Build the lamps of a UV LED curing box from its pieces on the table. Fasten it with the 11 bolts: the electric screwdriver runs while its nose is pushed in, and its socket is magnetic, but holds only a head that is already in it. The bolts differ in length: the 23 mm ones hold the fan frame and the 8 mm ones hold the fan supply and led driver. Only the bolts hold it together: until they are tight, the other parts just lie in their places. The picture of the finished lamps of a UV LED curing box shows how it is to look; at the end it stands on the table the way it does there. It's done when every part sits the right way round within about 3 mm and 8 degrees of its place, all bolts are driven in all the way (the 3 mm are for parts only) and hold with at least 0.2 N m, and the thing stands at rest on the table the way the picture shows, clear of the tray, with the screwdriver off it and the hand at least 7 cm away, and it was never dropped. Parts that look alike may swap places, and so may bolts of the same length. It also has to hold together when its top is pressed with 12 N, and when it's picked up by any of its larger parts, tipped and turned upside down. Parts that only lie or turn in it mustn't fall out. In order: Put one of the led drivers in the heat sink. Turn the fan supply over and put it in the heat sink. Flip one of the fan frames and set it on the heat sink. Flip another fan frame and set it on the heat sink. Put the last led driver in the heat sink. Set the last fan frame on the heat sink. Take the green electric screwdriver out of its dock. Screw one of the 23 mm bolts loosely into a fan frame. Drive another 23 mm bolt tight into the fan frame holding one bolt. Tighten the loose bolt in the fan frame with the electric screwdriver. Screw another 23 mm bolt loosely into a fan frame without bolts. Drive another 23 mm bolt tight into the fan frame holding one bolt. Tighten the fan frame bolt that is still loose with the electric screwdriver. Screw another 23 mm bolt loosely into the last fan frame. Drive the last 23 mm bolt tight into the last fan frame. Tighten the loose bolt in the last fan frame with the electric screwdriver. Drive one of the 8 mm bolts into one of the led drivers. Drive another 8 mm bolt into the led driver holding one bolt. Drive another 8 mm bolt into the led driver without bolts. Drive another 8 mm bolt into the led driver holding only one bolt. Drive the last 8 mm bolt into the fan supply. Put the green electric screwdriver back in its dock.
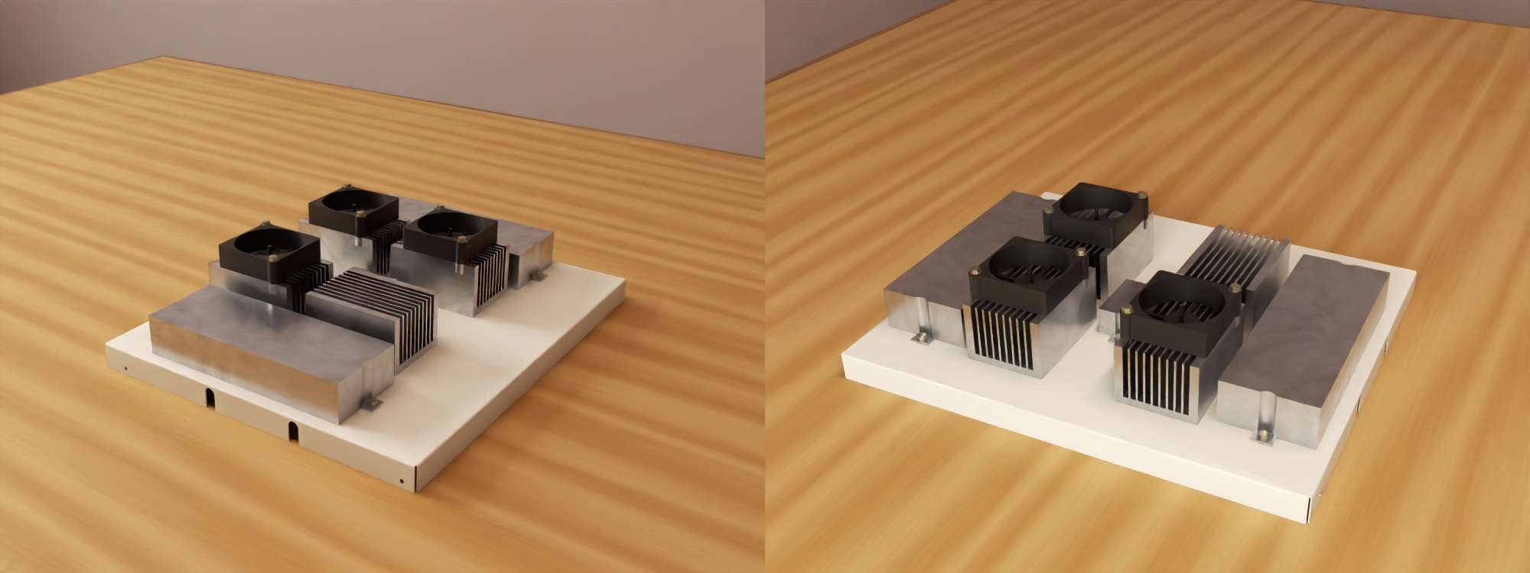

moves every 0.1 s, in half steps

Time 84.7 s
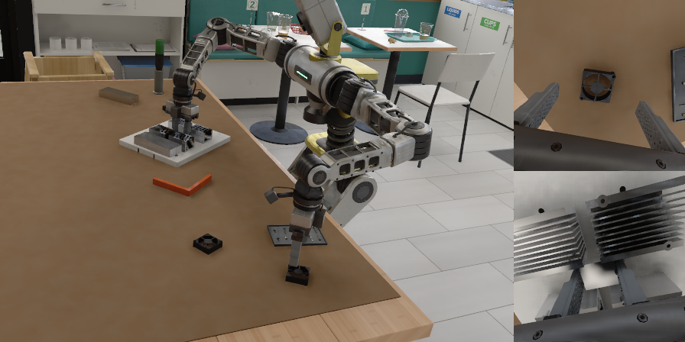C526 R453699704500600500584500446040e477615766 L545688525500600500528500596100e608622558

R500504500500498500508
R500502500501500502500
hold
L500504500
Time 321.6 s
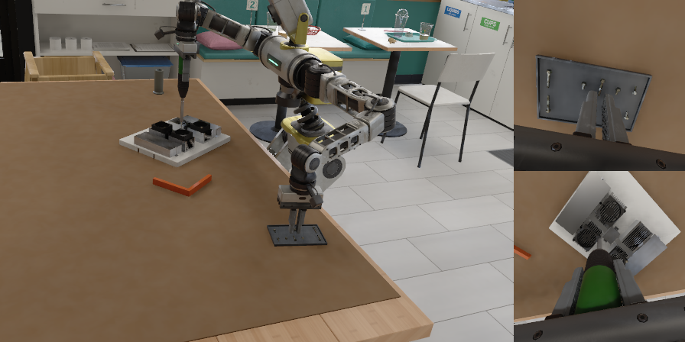C526 R454642696499600499462500592037e453601767 L547701566500600500401500486008e599627612

R502508499 L501516492
R500506500 L499514496
R498502501 L502512499
R497500500 L503508500
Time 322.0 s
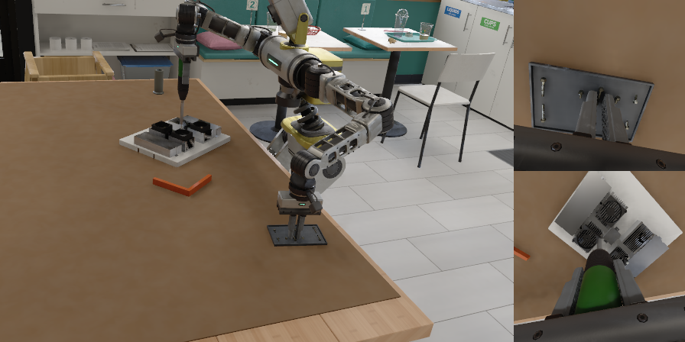C526 R454644696499600499462500592037e453602767 L547704565500600500401500486008e598627611

R497500500 L500504500
R499498498 L500502500
hold
R504498499
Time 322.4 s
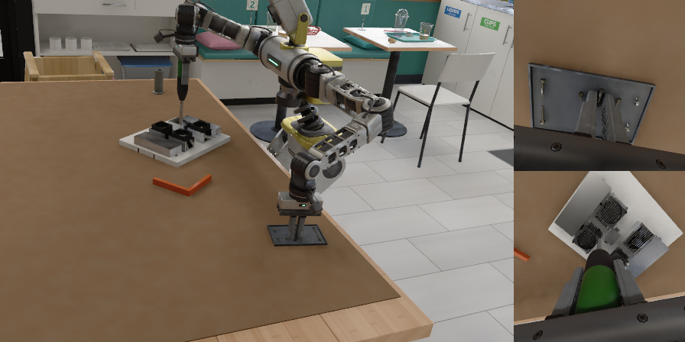C526 R453645695499600499462500592037e452602767 L547704565500600500401500486008e598627611

hold
R501496502
R500496503
hold
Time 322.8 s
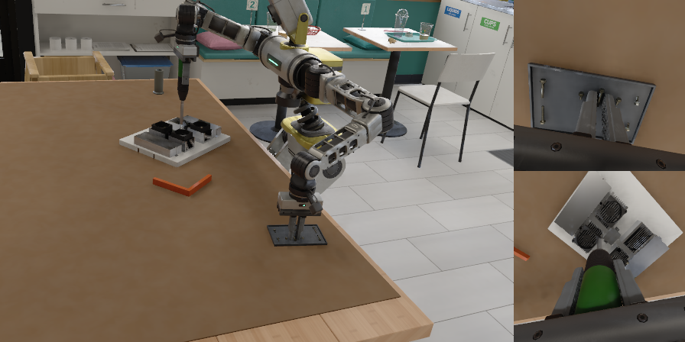C526 R454644696499600499462500592037e452602767 L547704565500600500401500486008e598627611

hold
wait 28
L500500500500500500497
hold
R500500500
